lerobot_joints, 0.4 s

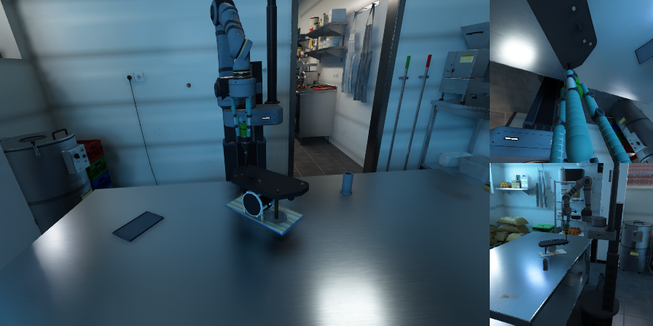R joints 25 -42 -5 141 -13 51 -59, 387 -7 281, 0 0 -100, 89 -46 0, 35. Torso joints 813. Base. Camera 1292 -33 512, -93 2 -37, 4 100 -5
{"j1.pos": 24.5, "j2.pos": -41.8, "j3.pos": -5.4, "j4.pos": 141.4, "j5.pos": -13.3, "j6.pos": 51.4, "j7.pos": -58.9, "grip.pos": 28, "t1.pos": 812.9, "forward.pos": 0.0, "left.pos": 0.0, "turn_left.pos": 0.0}

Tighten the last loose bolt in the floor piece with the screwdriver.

{"j1.pos": 25.6, "j2.pos": -43.3, "j3.pos": -4.8, "j4.pos": 140.7, "j5.pos": -13.4, "j6.pos": 52.0, "j7.pos": -58.7, "grip.pos": 0, "t1.pos": 812.6, "forward.pos": 0.0, "left.pos": 0.0, "turn_left.pos": 0.0}
